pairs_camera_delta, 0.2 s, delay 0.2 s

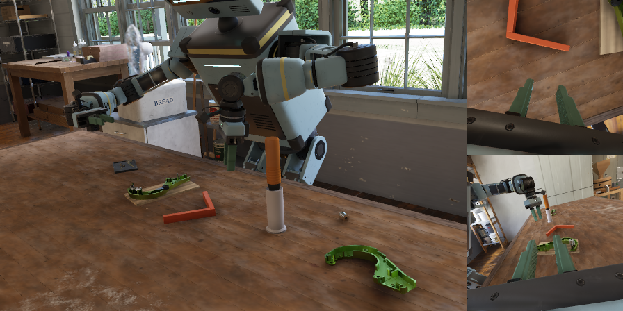R -418 -114 1544, 71 16 -68, -70 27 -67, 26. L -12 21 1267, -6 94 32, -20 -33 92, 37. Base. Camera 1264, -7 -95 -30

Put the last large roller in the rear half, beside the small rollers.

R: position x=+0 y=+0 z=+0 rotation rx=+0.0 ry=-0.1 rz=+0.1 grip=-1 | L: position x=+91 y=+13 z=-39 rotation rx=-6.4 ry=+14.0 rz=+0.8
